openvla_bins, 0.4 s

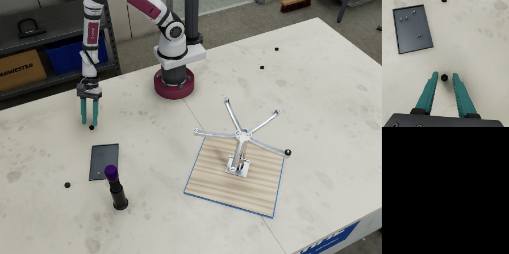R -379 -20 1317, -10 93 37, -98 -16 14, 32. Camera 1014, 0 -66 -75

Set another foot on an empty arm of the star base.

127 128 129 128 128 128 103
